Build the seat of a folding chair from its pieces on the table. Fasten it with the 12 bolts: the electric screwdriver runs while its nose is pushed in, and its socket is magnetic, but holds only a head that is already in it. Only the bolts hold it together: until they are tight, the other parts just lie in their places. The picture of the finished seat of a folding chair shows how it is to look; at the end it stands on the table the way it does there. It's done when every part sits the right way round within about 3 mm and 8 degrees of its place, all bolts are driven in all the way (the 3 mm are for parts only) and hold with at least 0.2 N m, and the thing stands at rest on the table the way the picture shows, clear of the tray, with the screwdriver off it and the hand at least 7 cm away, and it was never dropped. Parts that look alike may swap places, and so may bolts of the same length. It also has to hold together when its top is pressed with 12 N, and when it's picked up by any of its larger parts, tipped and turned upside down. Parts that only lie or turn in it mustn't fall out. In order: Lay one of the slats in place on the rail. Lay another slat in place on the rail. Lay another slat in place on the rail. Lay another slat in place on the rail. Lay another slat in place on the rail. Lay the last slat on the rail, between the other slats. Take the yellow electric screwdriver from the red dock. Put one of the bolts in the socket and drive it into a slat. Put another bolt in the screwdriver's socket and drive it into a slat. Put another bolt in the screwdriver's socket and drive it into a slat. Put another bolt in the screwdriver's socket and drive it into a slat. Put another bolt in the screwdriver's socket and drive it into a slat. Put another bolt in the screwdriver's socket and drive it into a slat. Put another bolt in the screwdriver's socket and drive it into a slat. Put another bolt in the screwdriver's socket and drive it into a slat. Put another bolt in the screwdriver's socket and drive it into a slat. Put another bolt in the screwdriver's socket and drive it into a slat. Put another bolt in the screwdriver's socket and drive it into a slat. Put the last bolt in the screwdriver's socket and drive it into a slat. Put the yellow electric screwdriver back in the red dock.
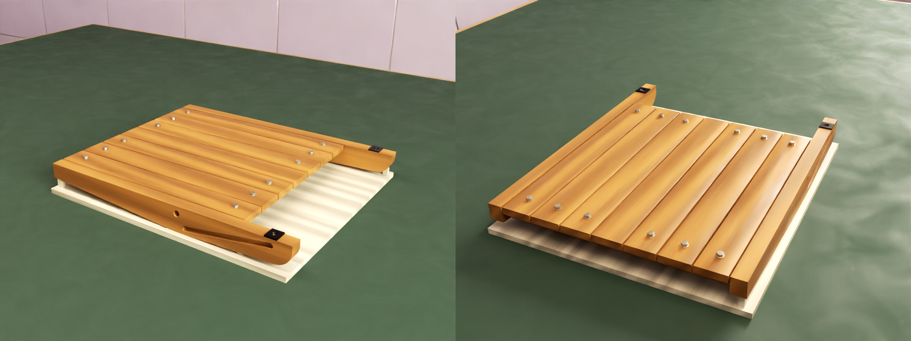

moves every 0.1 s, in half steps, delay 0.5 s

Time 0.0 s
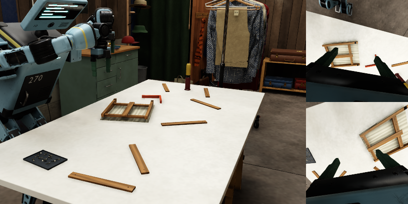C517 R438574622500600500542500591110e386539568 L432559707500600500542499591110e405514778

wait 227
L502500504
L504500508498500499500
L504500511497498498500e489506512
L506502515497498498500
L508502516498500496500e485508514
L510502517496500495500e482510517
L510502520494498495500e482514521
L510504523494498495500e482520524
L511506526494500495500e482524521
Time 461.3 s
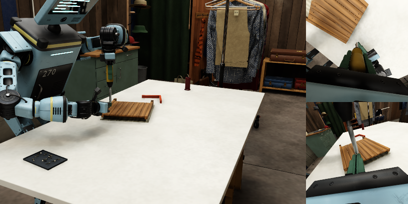C517 R448612616541517589591500458001e351593549 L449578617501600499523498403034e455534693

hold
hold
hold
hold
hold
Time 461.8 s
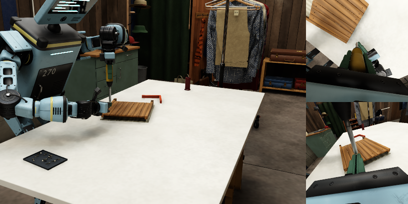C517 R448611616541516590591500458002e351592549 L449577617501600499523499403034e455533693

hold
hold
L499502502
L500492500
L500480500
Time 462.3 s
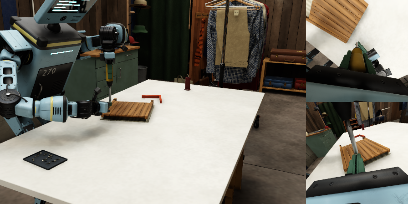C517 R448612616541516590591500458002e351592549 L448577617501600499523499403034e455533693

L498468499
L498462499
L500470500
L500484500
hold
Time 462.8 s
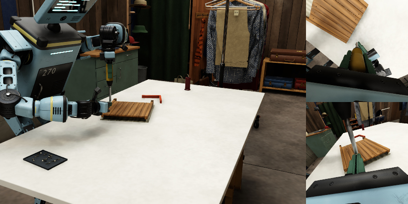C517 R448611616542515590591500458002e351592549 L449575617501600500523500403034e455532693

R500502500
hold
hold
hold
hold
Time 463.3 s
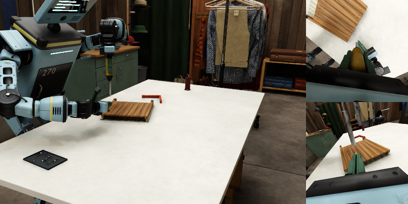C517 R448611616541515590591500458002e351592549 L448570617501600500523500403034e454530692

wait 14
L500500500
L498512499
L496524495
L495524496
L496516499
L499512502
L502510501
L502508501
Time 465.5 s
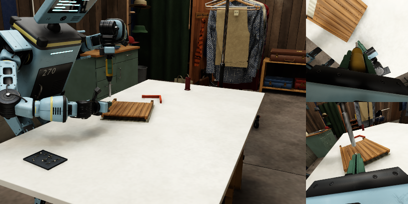C517 R448612616541516590591500458002e351592549 L448573616501600500523500403034e454531692

L500508500
L501508498
L501508498
L500510500e500498503
L500512503
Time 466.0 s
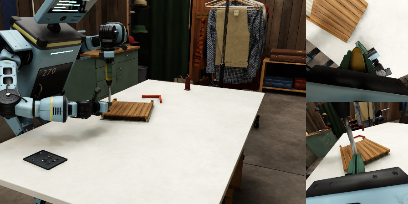C517 R448612616541516590591500458002e351592549 L448577616501600500523500403034e455533692

hold
L499510502
hold
hold
hold
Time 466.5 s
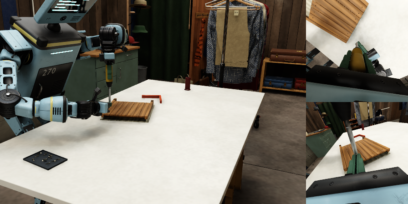C517 R448612616542517589591500458002e351592549 L448578616500600500523499403034e455533693

hold
L498500499
L498496499
L499498502
hold
